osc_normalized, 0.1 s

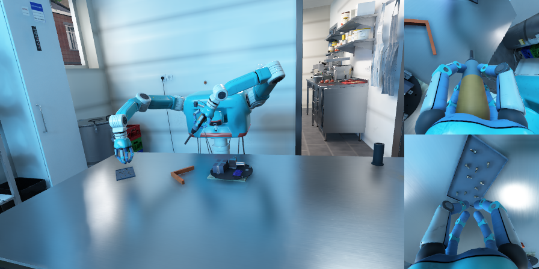R 634 -347 83, 2 1 -100, -38 92 1, 16, tips 0 -15 123, 15 0 123, 0 15 123, -15 0 123. L 423 1 224, -2 -64 -77, 0 -77 64, 27, tips 0 22 122, 20 0 122, 0 -18 122, -19 0 123. Base. Camera 1597 447 483, -91 -33 -24, -32 94 -9

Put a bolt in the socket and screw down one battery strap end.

[0.040, 0.001, -0.046, 0.022, -0.038, -0.175, 0.75, 0.000, 0.000, 0.000, 0.000, 0.000, 0.000, 0.000, 0.000, 0.000, 0.000, 0.000, 0.000, 0.000, 0.000, 0.000, 0.000, 0.000, 0.000, 0.80, 0.000, 0.000, 0.000, 0.000, 0.000, 0.000, 0.000, 0.000, 0.000, 0.000, 0.000, 0.000, 0.000, 0.000, 0.000]
